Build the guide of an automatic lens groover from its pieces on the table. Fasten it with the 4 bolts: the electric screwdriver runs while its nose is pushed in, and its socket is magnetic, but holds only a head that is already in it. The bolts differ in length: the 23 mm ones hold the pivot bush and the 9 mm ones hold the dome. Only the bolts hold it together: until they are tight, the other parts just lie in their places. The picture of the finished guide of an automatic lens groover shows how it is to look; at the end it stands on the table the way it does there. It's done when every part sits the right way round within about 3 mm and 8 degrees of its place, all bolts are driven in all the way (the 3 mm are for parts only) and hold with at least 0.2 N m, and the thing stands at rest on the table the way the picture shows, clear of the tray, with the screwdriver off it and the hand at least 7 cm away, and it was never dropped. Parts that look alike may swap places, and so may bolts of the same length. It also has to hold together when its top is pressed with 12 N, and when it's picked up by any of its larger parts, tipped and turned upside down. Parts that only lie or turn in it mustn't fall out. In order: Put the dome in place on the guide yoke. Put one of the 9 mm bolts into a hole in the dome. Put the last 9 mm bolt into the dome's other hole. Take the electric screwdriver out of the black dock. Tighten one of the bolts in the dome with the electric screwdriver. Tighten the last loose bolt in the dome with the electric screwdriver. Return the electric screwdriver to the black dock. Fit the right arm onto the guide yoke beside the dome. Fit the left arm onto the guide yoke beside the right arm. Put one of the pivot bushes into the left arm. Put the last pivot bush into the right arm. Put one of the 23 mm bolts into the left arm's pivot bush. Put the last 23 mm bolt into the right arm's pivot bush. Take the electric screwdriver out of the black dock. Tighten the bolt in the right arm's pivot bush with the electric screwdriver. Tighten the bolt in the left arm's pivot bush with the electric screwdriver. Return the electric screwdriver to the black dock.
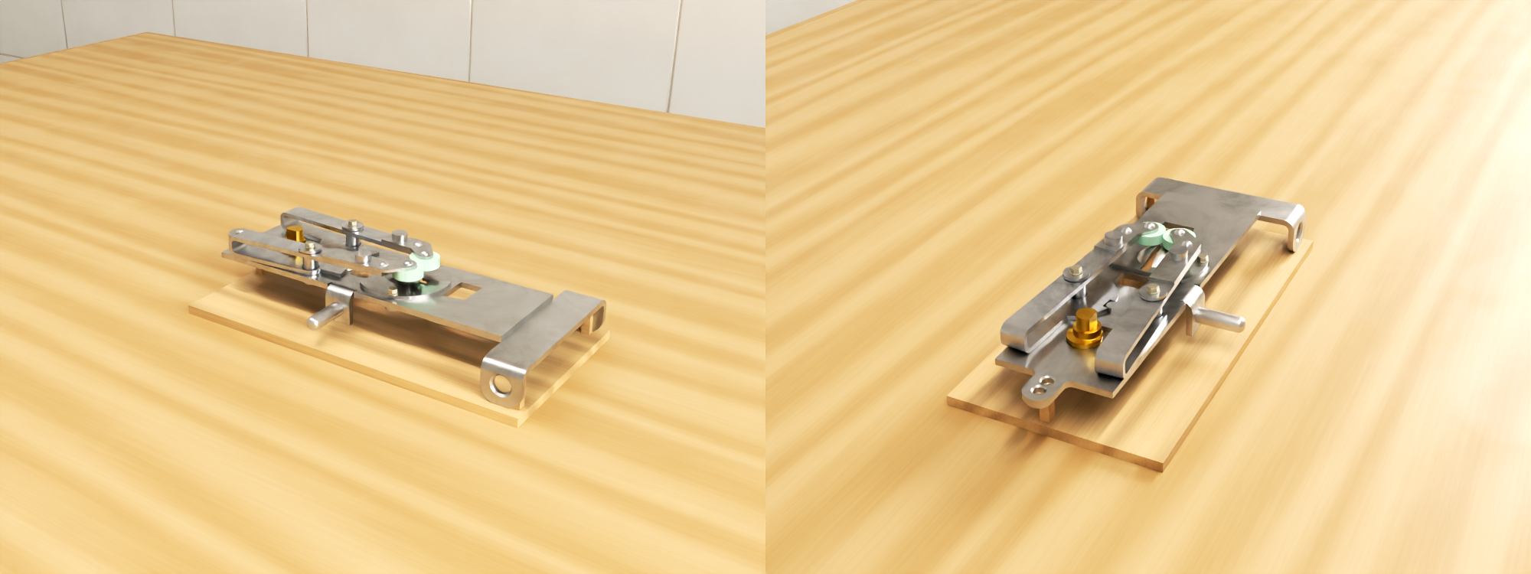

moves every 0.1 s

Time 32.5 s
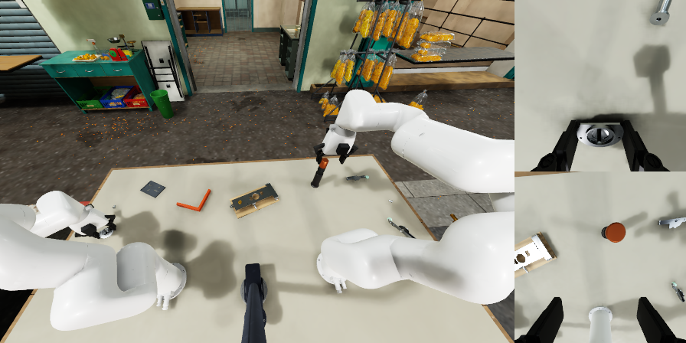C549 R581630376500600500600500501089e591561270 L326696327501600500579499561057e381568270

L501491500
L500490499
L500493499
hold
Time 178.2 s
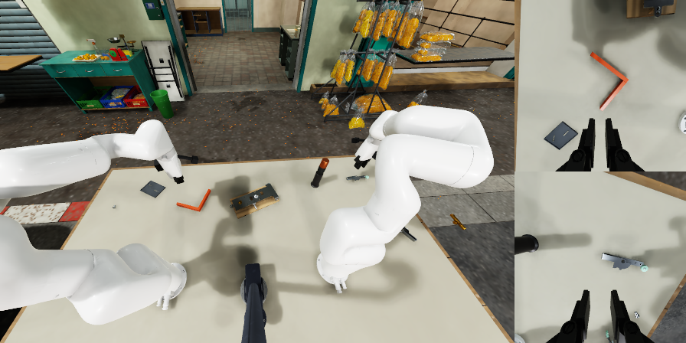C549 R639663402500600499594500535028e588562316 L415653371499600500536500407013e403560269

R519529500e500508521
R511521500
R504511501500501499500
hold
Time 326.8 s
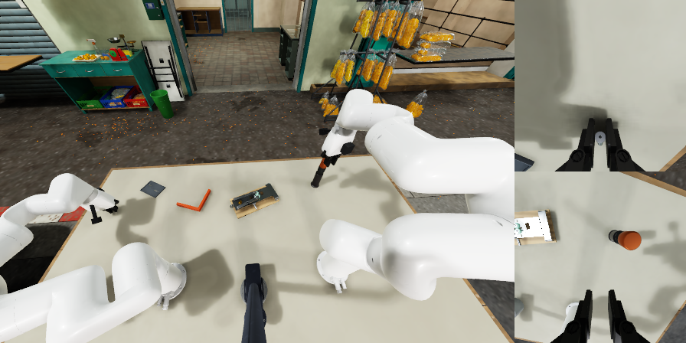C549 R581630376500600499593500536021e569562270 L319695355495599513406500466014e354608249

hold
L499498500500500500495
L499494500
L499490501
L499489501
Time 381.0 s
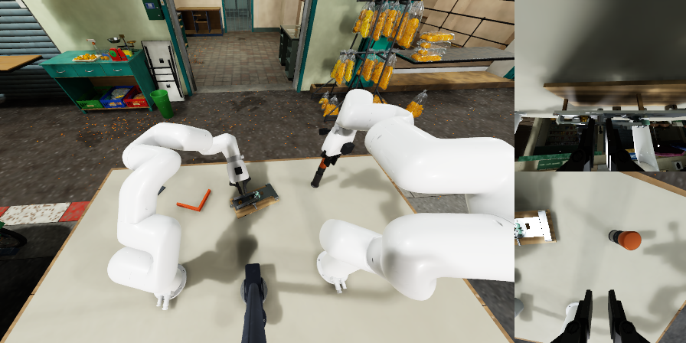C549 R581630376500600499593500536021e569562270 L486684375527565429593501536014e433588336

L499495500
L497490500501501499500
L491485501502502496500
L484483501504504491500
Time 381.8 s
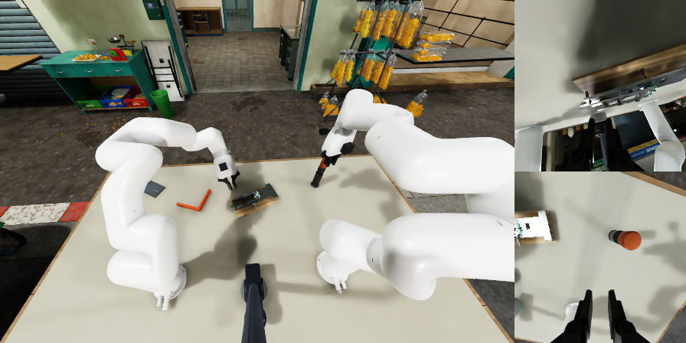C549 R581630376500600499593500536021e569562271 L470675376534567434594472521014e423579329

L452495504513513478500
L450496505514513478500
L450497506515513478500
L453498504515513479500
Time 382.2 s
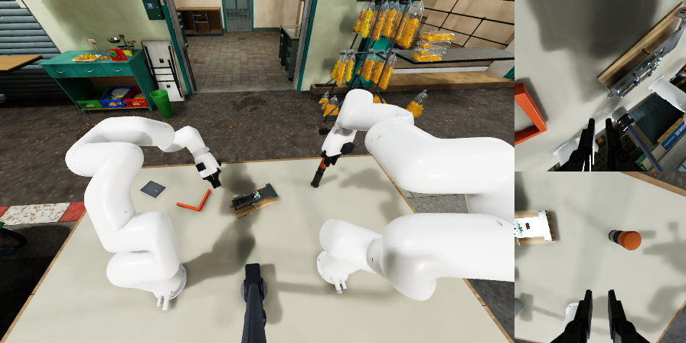C549 R581630376500600499593500536021e569562271 L450673378544567441582442495014e414575325

L452499503515513479500
L451499504516513480500e482500497
L452501505516513480500
L453501505517513480500
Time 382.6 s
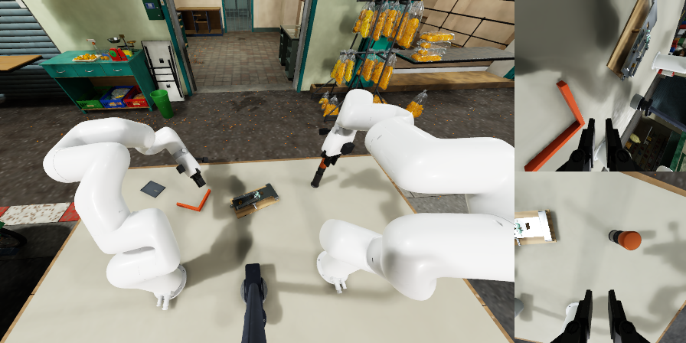C549 R581630376500600499593500536021e569562270 L431673380553566447558426466014e406575323

L450502504518512481500
L452502503518512481500
L453502505519513482500
L452503506519512482500
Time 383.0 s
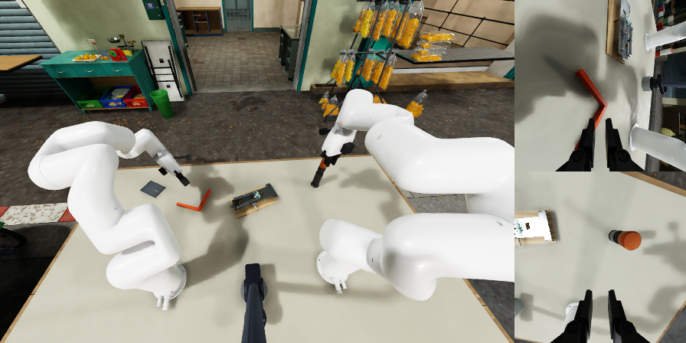C549 R581630376500600499593500536021e569562270 L410674381562564454530427439014e396578324

L454502506520512482500
L454504503519511483500
L453504504520511483500
L451505503521511484500
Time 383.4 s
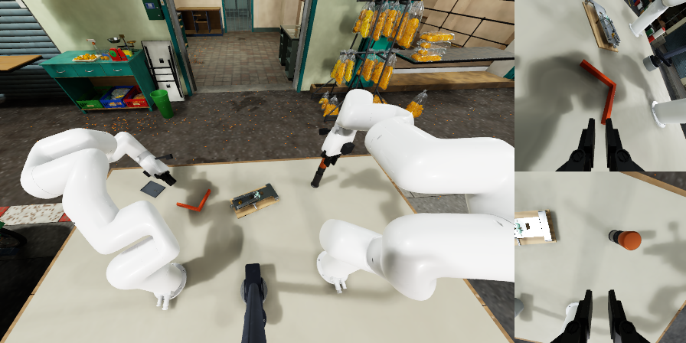C549 R581630376500600499593500536021e569562270 L391675383570560461502444417014e385585325

L453507503522511484500
L455507505522511484500
L456510504521510485500
L459513503520509486500
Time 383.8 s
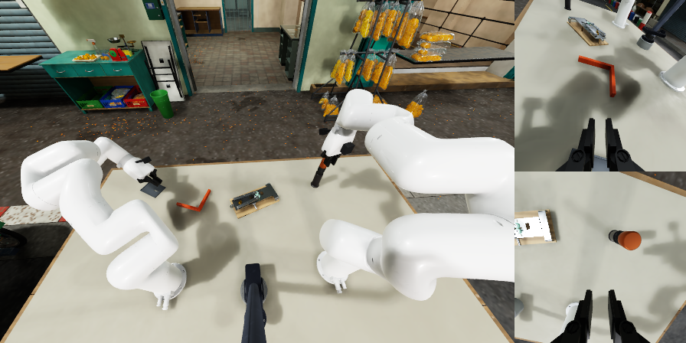C549 R581630376500600499593500536021e569562270 L374677385577555467481471406014e372598325

L466516503518507488500
L475520502513506491500
L484521501508504495500
L493519501505502497500
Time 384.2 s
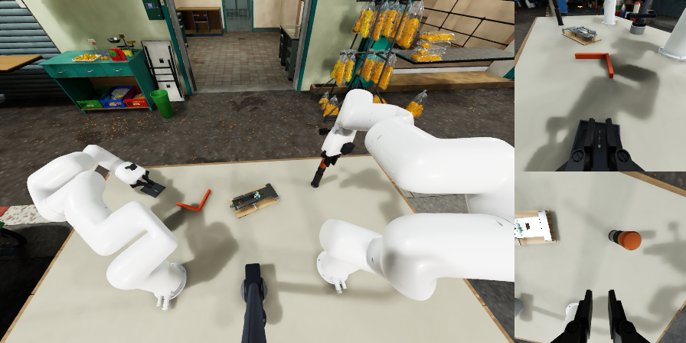C549 R581630376500600499593500536021e569562270 L360685386582550472468498405014e365614326

L497513501
L498508500
L500504500
hold
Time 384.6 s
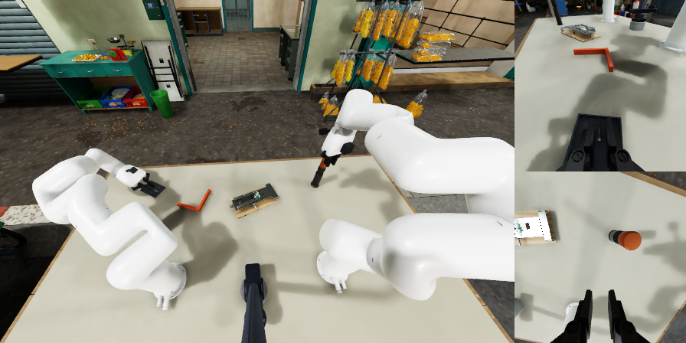C549 R581630376500600499593500536021e569562270 L359689386582550472468501405014e364617327

hold
hold
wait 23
L501502501
L501504501500501500500
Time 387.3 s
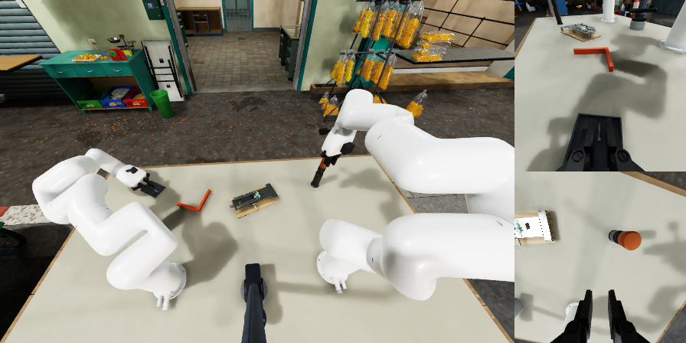C549 R581630376500600499593500536021e569562270 L359690386582550472468500405014e364617327

L501507501
L500508500500501500500
L500508500
L500507500
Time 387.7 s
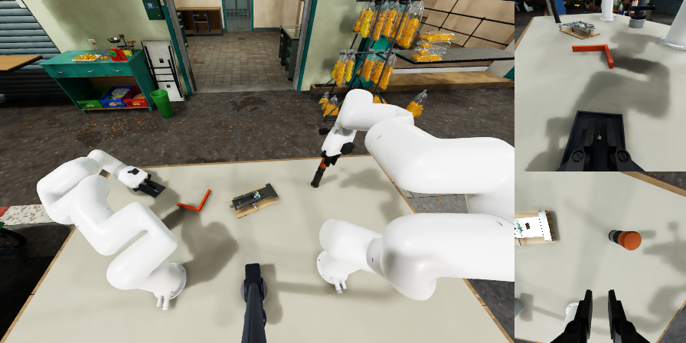C549 R581630376500600499593500536021e569562270 L359693386582550471467500406014e364620328

hold
L500502500
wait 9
L501501500500500500493
hold
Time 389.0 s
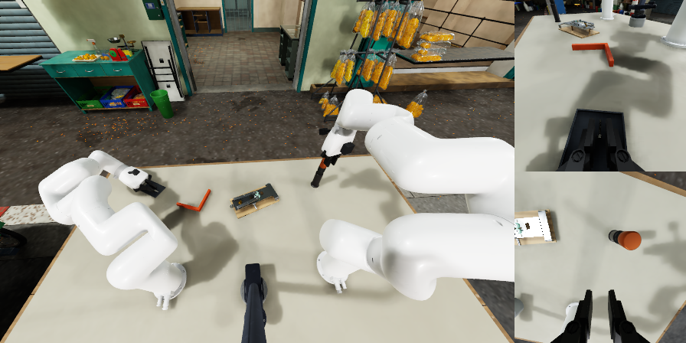C549 R581630376500600499593500536021e569562270 L359694386582550471467500406014e364621328

hold
hold
hold
L499499500
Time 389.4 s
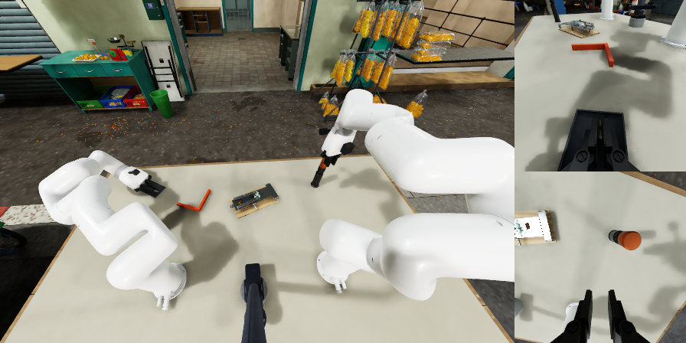C549 R581630376500600499593500536021e569562270 L359694386582550471467500406007e364621328

L499498500
L499495500500500501497
L500493500
L500491500
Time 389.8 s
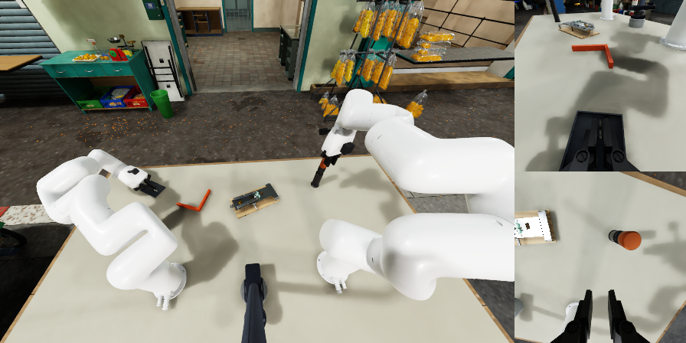C549 R581630376500600499593500536021e569562270 L359692386581550471467500406007e364619328

L500492500
hold
L500498500
hold
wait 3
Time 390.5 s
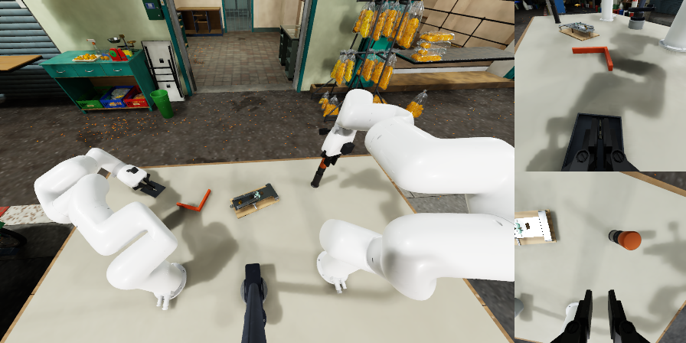C549 R581630376500600499593500536021e569562270 L359690386581551471467500406006e364617327

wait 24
L501497500
L502493500
L507487499499502503500
L512481497498503506500
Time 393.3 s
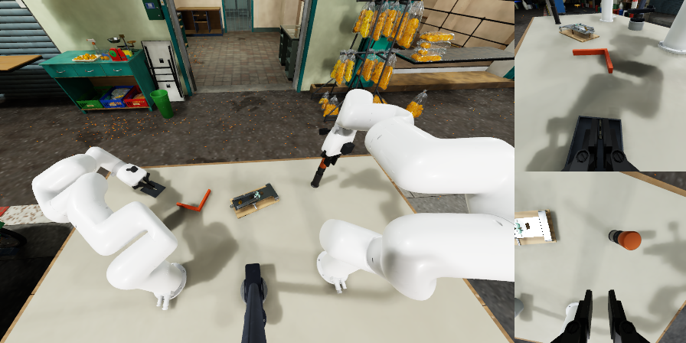C549 R581630376500600499593500536021e569562270 L360687385581551470466499406006e365614327

L524475496497505510500
L530473492496506514500
L541474491497509517500
L543478489498509519500
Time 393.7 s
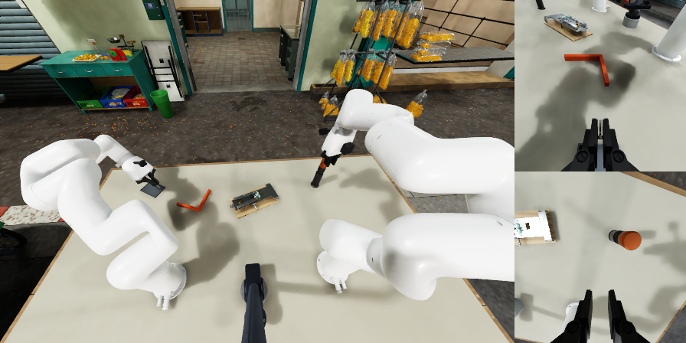C549 R581630376500600499593500536021e569562271 L371678384570561462460490409006e375592324

L549482487499510520500
L551485487501510520500
L552488487503511519500
L551489487505511519500
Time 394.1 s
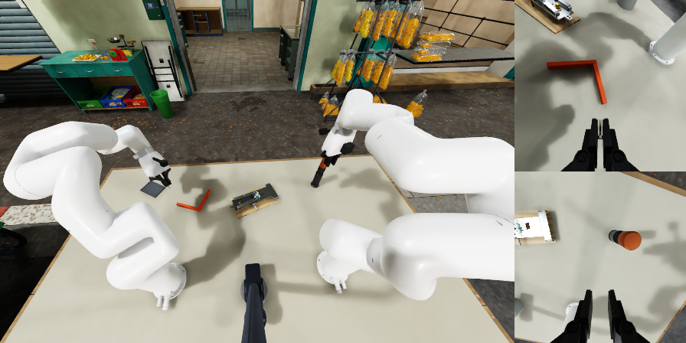C549 R581630376500600499593500536021e569562271 L394670378541579454452476416006e394573316

L551491488507511519500
L552491489509512518500
L556493488511513517500
L554495488512512515500
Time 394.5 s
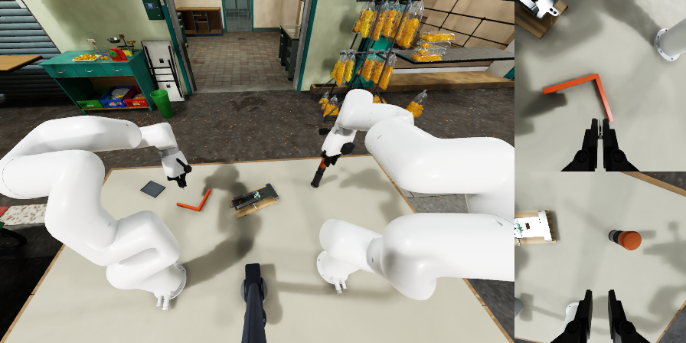C549 R581630376500600499593500536021e569562271 L415667373512591460445472421006e411563303

L556497487514513514500
L553497488515513512500
L555498487516515511500
L551499490516515509500
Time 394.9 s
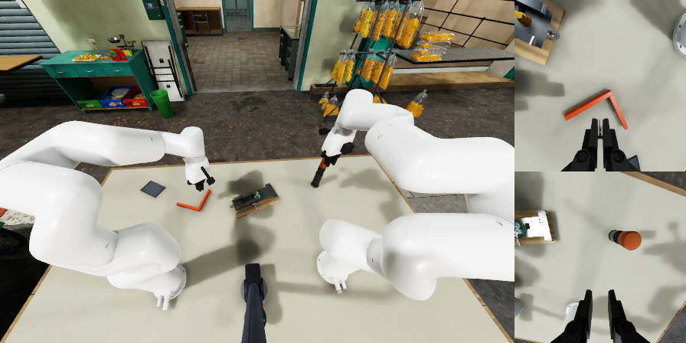C549 R581630376500600499593500536021e569562271 L438666368488597479435477428006e422559288

L552500489517516507500
L552500490517516505500
L554501489516517503500
L555502489516518502500
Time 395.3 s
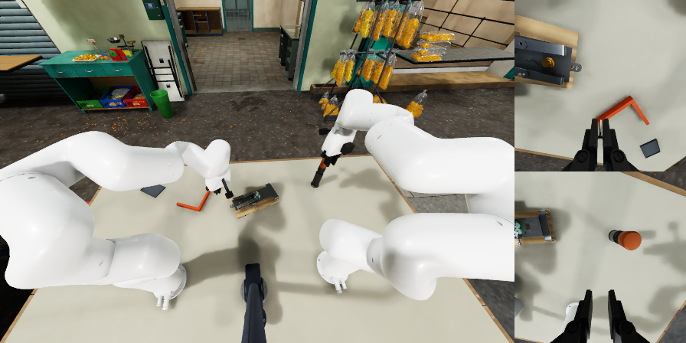C549 R581630376500600499593500536021e569562271 L459666364478597506421486440006e427558277

L556504488515518500500
L556507489514519499500
L551511490512518499500
L545513491510516498500
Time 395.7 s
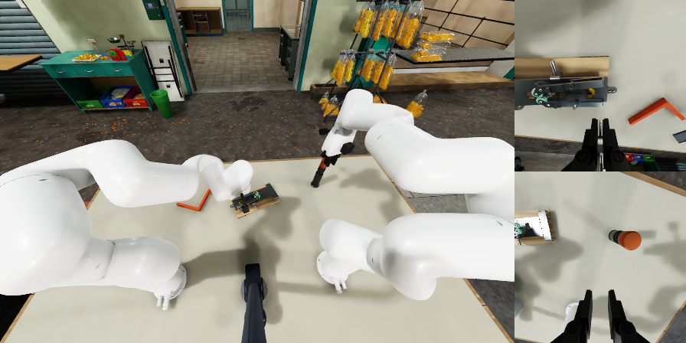C549 R581630376500600499593500536021e569562270 L482669359483594530408496461006e429559276

L533515494507512498500
L524518496505509499500
L515517498503505499500
L507514499
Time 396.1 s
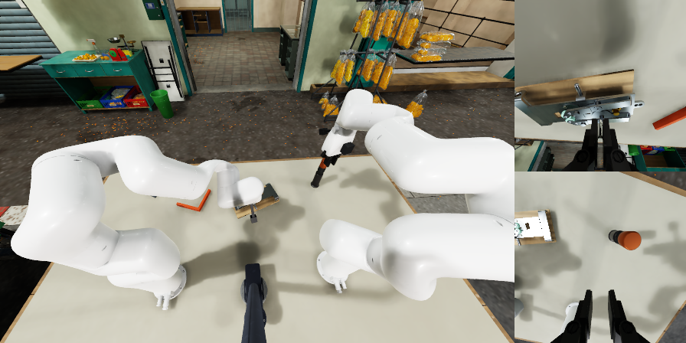C549 R581630376500600499593500536021e569562270 L492676357489591539404499473006e428559288

L502510500
L499508500
hold
hold
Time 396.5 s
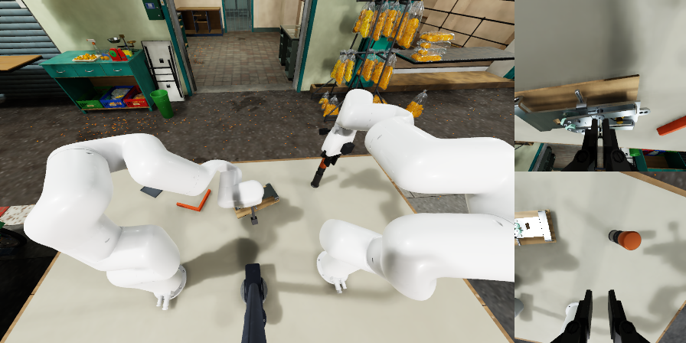C549 R581630376500600499593500536021e569562270 L493679357489591540404500473006e427560293

hold
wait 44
L500501500
L500502500
L500503500
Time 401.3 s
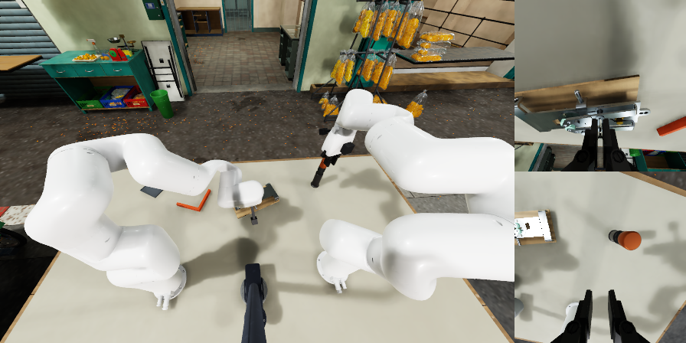C549 R581630376500600499593500536021e569562270 L493679357489591540404500473006e427560293

L501503501
hold
L500501500
hold
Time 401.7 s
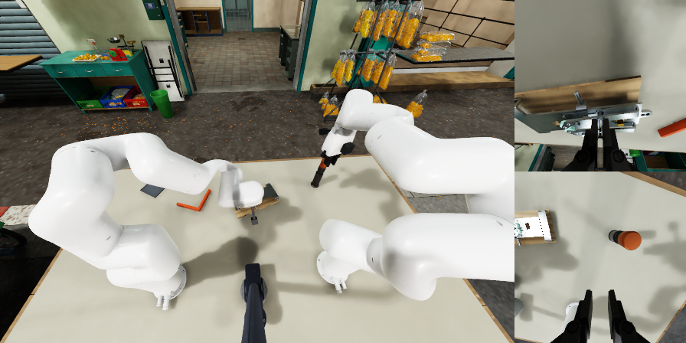C549 R581630376500600499593500536021e569562270 L493680357489591540404500473006e427560295

hold
hold
hold
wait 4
L500501500
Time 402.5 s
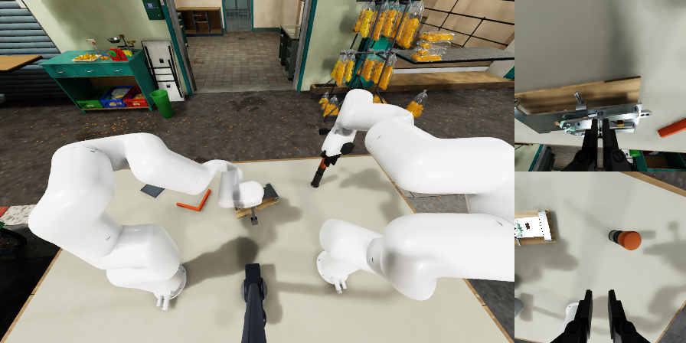C549 R581630376500600499593500536021e569562270 L493680357489591540404500473006e427560295

L500503501
L499505501
L499506500
L500506499
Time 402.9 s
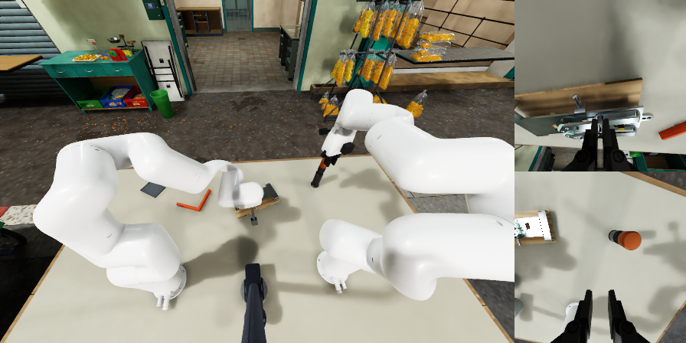C549 R581630376500600499593500536021e569562270 L493682357489591540404500473006e427561297

L500506500
hold
L501501500
hold
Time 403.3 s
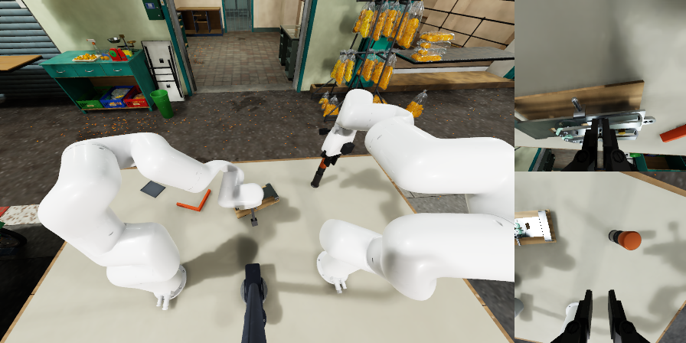C549 R581630376500600499593500536021e569562270 L493683357489591540404500473006e427562299

hold
L500500500
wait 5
L500500500500500500507
hold
